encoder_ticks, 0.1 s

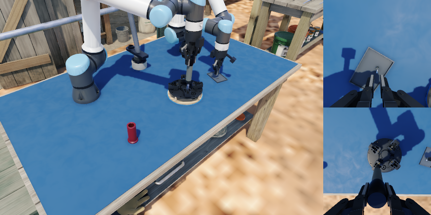R joints 31 9 94 103 91 30, 467 -29 255, 1 -1 -100, 0 100 -1, 35. L joints 2 2 136 138 90 -163, 429 270 55, 0 0 -100, 25 -97 0, 12. Camera 1108 -781 788, -57 50 -65, 66 75 0
2396,2154,3112,3215,3084,2395,35,2073,2069,3601,3622,3070,188,12

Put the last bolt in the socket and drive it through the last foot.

2396,2155,3121,3226,3085,2396,25,2074,2089,3609,3650,3070,132,10
